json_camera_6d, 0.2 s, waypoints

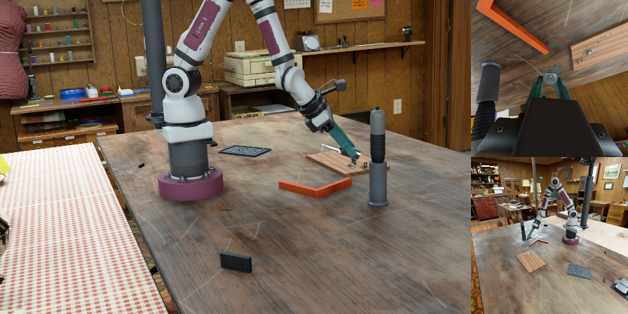R 286 -21 1417, 65 67 36, 6 -51 86, 26. Camera 450, -7 -97 -25
{"arm": {"position": [0.286, -0.021, 1.417], "rotation": [-0.754, 0.541, 0.372, 0.056, -0.511, 0.858], "gripper": 0.026}}

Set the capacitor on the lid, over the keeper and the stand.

{"arm": {"position": [0.301, -0.025, 1.439], "rotation": [-0.716, 0.621, 0.319, -0.024, -0.479, 0.878], "gripper": 0.016}}
